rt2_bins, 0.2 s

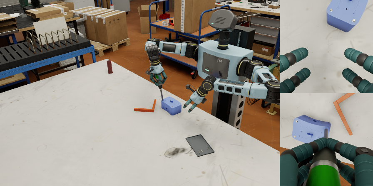R 435 -179 189, -11 12 -99, 16 -98 -14, 0, tips 20 -5 125, 19 5 126, -19 11 128, -19 -15 129. L 410 51 105, 14 -48 -87, -96 -27 0, 50, tips 19 33 116, 19 -34 117, -19 -33 117, -19 34 117. Base. Camera 1352 833 929, -52 -69 -51, -78 63 -6

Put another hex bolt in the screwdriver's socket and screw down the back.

0 125 132 137 118 119 128 255 128 128 128 128 128 128 128 128 128 128 128 128 132 136 126 128 145 164 186 128 126 126 128 131 126 128 130 126 128 125 126 128 128 128
